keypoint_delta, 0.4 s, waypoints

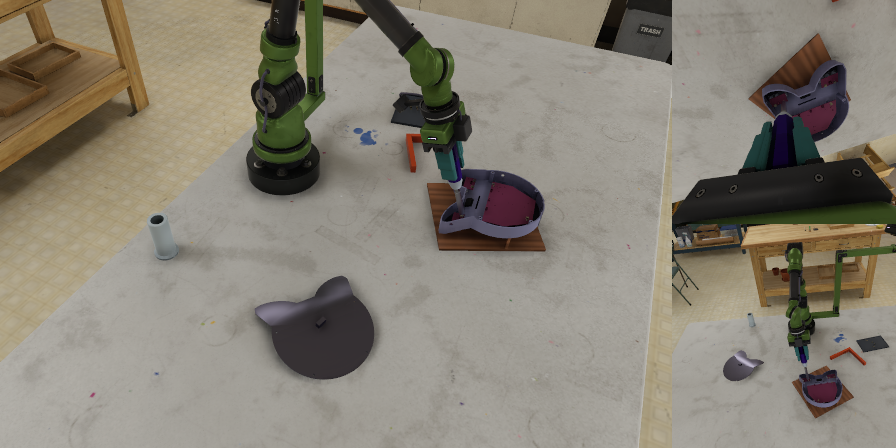R 233 648 814, 31 95 -2, 49 -14 86, 28. Camera 811, 1 70 71, 100 -1 0

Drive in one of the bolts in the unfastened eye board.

R499505498515496525489503477
